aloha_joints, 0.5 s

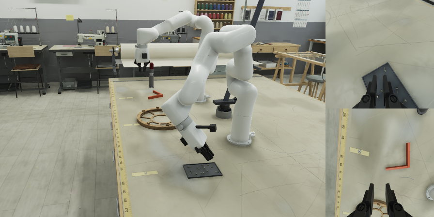R joints 27 -12 -39 126 -8 63 68, 469 -431 231, 0 0 -100, -97 -25 0, 24. L joints -3 13 -18 134 -32 65 149, 328 550 74, -57 36 -74, 54 84 0, 12. Camera 728 1462 645, -20 -91 -35, -98 21 2
[-0.046, 0.226, -0.308, 2.342, -0.561, 1.142, 2.595, 0.14, 0.480, -0.210, -0.679, 2.206, -0.145, 1.101, 1.190, 0.27]

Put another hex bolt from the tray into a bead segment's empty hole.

[0.004, 0.436, -0.379, 2.260, -0.630, 1.192, 2.638, 0.14, 0.480, -0.209, -0.680, 2.205, -0.143, 1.102, 1.189, 0.27]
